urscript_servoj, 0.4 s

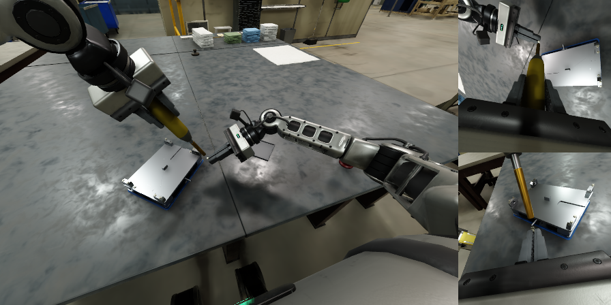R joints 44 46 -55 95 -64 57 -69, 442 -77 83, -1 88 -47, 100 1 -1, 2. L joints 120 31 -105 110 101 -58 93, 443 14 258, 31 -35 -88, -18 89 -41, 34. Torso joints 348. Base. Head -18 47. Camera 116 -25 461, 65 -21 -73, -31 -95 0
servoj([0.7600, 0.8104, -0.9679, 1.6512, -1.1233, 0.9925, -1.2113]) # right
rq_move(251) # right
servoj([2.0999, 0.5349, -1.8366, 1.9167, 1.7606, -1.0128, 1.6275]) # left
rq_move(177) # left
set_torso([0.348])
set_base([0.000, 0.000, 0.0000])
set_head([-0.3171, 0.8178])

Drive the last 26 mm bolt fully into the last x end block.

servoj([0.7702, 0.8103, -0.9670, 1.6685, -1.1309, 0.9851, -1.1934]) # right
rq_move(245) # right
servoj([2.1015, 0.5372, -1.8351, 1.9188, 1.7612, -1.0125, 1.6281]) # left
rq_move(255) # left
set_base([0.000, 0.000, 0.0001])
set_head([-0.3155, 0.8178])
